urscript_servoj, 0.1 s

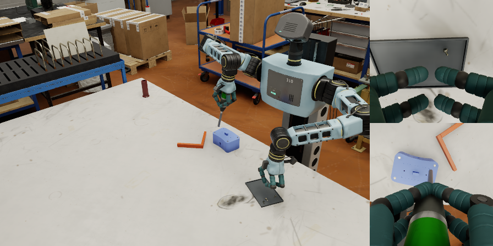R joints 127 30 -102 103 -63 101 -31, 411 -118 236, 2 -20 -98, 17 -96 20, 0, tips 20 -5 125, 19 5 126, -19 11 128, -19 -15 130. L joints 101 54 -108 96 -87 73 106, 527 258 49, 12 -5 -99, 43 90 1, 6, tips 19 11 109, 19 -11 109, -19 -11 109, -19 11 109. Torso joints 562. Base. Camera 1353 833 929, -52 -69 -51, -78 63 -6
servoj([2.2166, 0.5311, -1.7849, 1.8036, -1.1052, 1.7556, -0.5410]) # right
rq_move(255) # right
set_thumb([0.020, -0.005, 0.125]) # right
set_index([0.019, 0.005, 0.126]) # right
set_middle([-0.019, 0.011, 0.128]) # right
set_ring([-0.019, -0.015, 0.130]) # right
servoj([1.7642, 0.9434, -1.8865, 1.6753, -1.5153, 1.2756, 1.8445]) # left
rq_move(242) # left
set_thumb([0.019, 0.011, 0.109]) # left
set_index([0.019, -0.011, 0.109]) # left
set_middle([-0.019, -0.011, 0.109]) # left
set_ring([-0.019, 0.011, 0.109]) # left
set_torso([0.562])
set_base([0.000, 0.000, 0.0000])

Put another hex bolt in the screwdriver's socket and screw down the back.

servoj([2.2039, 0.6887, -1.7203, 1.7797, -1.0295, 1.7417, -0.6503]) # right
set_thumb([0.018, 0.010, 0.117]) # right
set_index([0.019, -0.022, 0.107]) # right
set_middle([-0.019, -0.023, 0.104]) # right
set_ring([-0.019, 0.022, 0.104]) # right
servoj([1.7471, 0.9220, -1.8993, 1.5909, -1.5481, 1.2912, 2.3134]) # left
rq_move(241) # left
set_base([0.000, 0.000, -0.0001])
